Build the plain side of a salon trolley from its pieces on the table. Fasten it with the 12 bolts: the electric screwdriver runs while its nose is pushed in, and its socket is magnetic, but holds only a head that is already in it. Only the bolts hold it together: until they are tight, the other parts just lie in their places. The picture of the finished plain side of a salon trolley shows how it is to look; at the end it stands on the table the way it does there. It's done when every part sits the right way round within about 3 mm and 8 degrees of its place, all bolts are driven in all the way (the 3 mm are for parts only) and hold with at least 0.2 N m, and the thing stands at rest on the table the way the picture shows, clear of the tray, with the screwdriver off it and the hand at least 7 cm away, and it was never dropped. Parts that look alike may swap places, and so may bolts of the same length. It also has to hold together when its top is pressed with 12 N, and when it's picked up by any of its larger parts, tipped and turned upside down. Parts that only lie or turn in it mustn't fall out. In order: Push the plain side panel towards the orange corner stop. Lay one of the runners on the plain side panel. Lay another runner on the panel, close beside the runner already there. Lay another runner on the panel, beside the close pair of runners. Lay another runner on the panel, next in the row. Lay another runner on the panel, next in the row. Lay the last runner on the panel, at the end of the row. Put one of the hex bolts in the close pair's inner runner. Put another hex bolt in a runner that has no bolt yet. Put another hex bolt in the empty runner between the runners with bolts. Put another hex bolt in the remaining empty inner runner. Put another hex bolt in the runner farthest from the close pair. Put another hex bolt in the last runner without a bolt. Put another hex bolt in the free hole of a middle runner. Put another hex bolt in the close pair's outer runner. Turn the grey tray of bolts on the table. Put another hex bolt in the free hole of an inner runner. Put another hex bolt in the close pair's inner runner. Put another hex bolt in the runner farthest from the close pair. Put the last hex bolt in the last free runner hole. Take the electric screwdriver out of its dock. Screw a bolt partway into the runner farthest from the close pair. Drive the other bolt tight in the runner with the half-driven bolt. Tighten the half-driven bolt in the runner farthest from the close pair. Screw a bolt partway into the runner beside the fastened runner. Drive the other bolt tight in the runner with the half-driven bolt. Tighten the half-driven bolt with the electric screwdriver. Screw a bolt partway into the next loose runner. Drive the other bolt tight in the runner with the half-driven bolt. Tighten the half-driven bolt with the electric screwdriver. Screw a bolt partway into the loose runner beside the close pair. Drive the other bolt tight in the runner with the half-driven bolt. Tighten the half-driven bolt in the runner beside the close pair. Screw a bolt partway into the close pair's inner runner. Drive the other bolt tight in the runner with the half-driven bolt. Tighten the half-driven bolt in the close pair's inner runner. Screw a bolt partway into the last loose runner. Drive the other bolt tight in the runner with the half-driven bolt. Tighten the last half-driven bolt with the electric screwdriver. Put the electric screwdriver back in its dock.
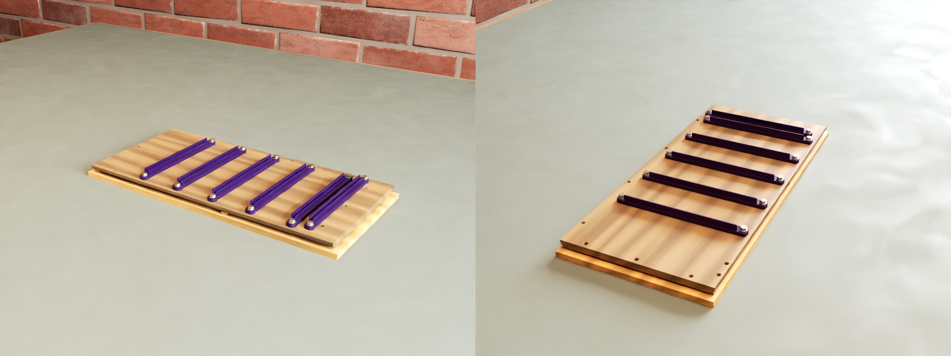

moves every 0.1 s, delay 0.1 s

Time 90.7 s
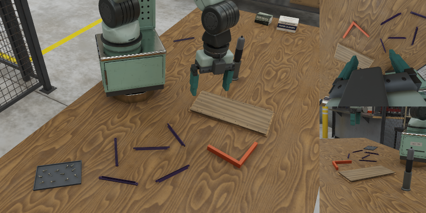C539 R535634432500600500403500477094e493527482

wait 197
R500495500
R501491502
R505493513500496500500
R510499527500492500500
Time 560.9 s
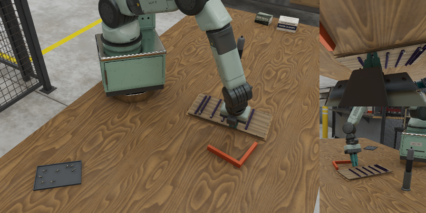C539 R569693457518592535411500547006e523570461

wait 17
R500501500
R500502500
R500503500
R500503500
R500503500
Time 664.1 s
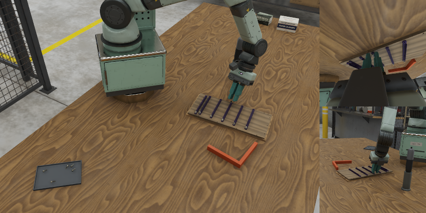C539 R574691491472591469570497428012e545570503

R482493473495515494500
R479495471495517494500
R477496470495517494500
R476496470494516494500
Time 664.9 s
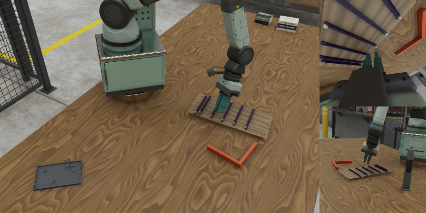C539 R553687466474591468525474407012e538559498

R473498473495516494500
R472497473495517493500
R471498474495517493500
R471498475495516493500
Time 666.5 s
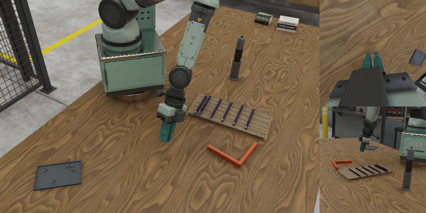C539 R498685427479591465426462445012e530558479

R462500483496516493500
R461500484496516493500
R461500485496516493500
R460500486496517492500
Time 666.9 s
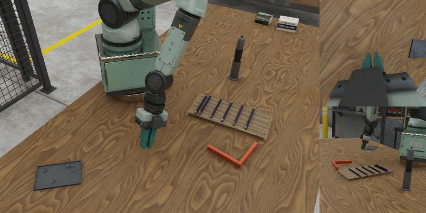C539 R481685420480591465411468467012e521559467

R458500487496517492500
R459501488496517493500
R458501489496517493500
R455501490496517492500
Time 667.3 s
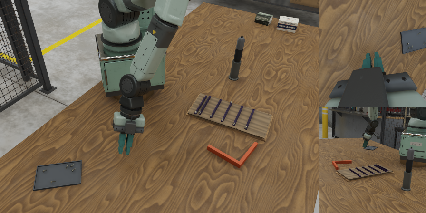C539 R463685415481592464403478493012e506558454

R455501491496516492500
R454501492496516493500
R453501493496517493500
R453502495497517492500
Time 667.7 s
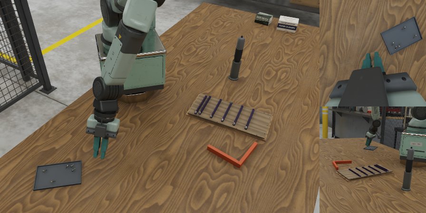C539 R445686412482591463402487515012e490558446

R452503496497516492500
R456503497497513494500
R461504499498510496500
R471505500499505498500
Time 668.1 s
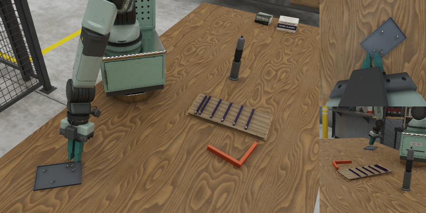C539 R424687411484591463408499538012e463558440

R481505501
R492503501
R497501500
hold
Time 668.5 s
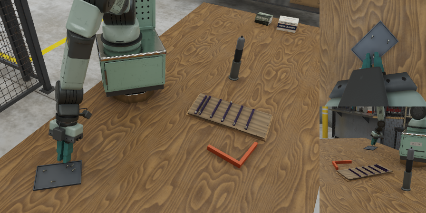C539 R419689411484591463408500539012e458559440

hold
Re467490509
hold
hold
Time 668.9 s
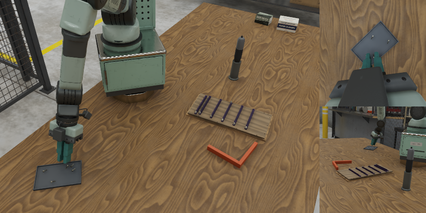C539 R418689411483591463408499540012e452558441

R501501500500500499500
hold
R500500500
hold
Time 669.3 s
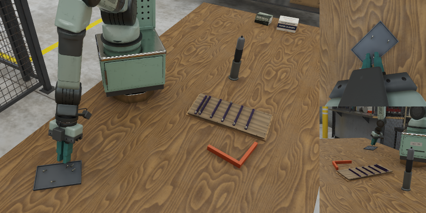C539 R419689411484591463408500539012e448557442

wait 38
R500500500499500501503
R500500500498500501500
R500501499495500502500
R499502498491500504495
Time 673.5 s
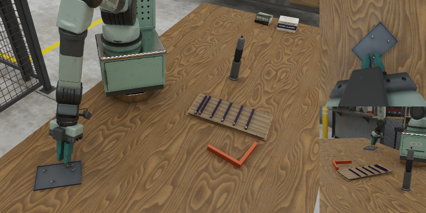C539 R419689411483590461408500540015e450557442

R499502498487500505500
R499503498485500506500
R499503497484500507500
R499504497483500508500
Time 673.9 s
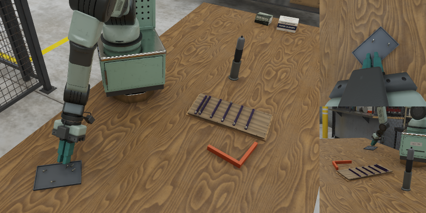C539 R418690409475578442408500539010e458567436

R499505497484500507500
R499508498485500506500
R499510498487500505500
R500511499493500503500
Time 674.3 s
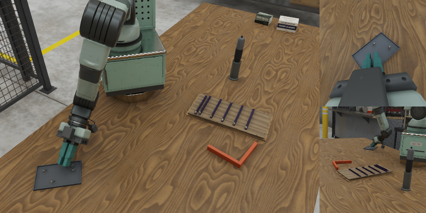C539 R418693409469563428408500539010e461579431

R501510500
hold
hold
hold
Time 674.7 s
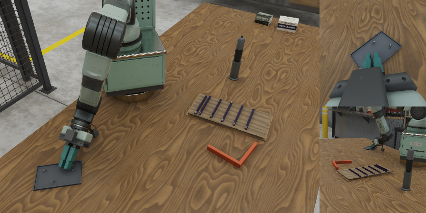C539 R418696408468559426408500539010e461587429

hold
Re483495501
hold
hold
hold
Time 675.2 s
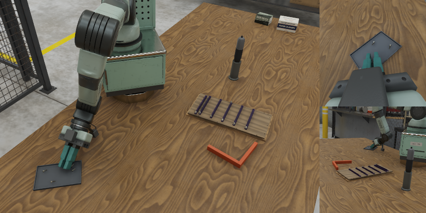C539 R418696408468559426408500539010e457585430

R500500501
R501500502
R501500503
R502501503
R502501504
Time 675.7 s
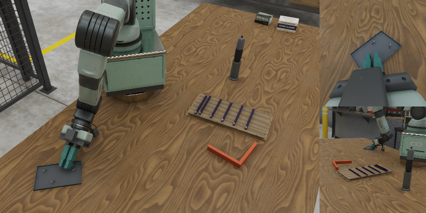C539 R418696409468559426408500539010e457585430

R502500504
R501500503
hold
hold
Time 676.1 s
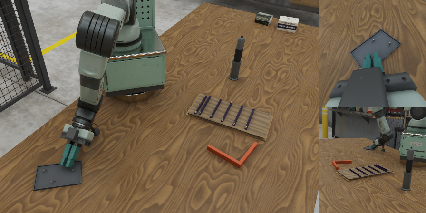C539 R419696411468559426408500539010e457586430

R500500500500500500490
hold
hold
hold
hold
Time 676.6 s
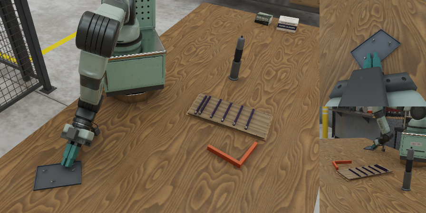C539 R419696411468559426408500539006e457586430

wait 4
Re486497501
hold
hold
R500500500
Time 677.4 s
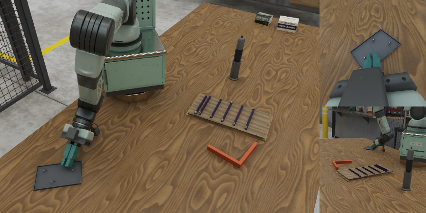C539 R419696411468559426408500539006e454585430

hold
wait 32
Re509503499
Re518506498
Re523508498
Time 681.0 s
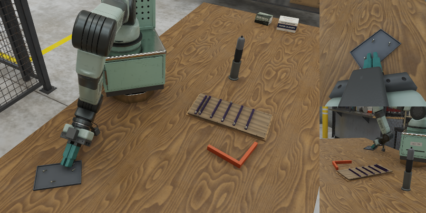C539 R419696411469559426408500539006e457586430

R500497500e518503499
R501492500
R509489499501498503500
R523489497504494507500
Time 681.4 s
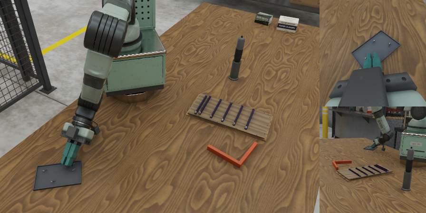C539 R419694411468559426408500539006e462586430

R536489496508490511500
R546491496511486515500
R550493498512484517500
R553495500512483517500
